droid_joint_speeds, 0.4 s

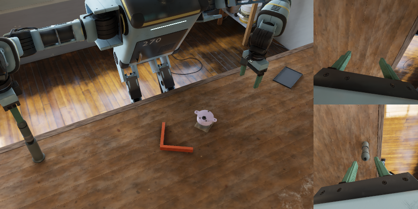R joints 124 92 -69 82 87 -114 -110, 358 -664 1017, 0 2 -100, -99 -17 0, 50. L joints 149 53 -123 119 -79 74 -31, 451 262 895, 0 0 -100, -100 0 0, 84. Torso joints 359. Base. Camera 1139 -537 1727, -62 31 -72, 44 90 1

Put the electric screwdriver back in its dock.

done
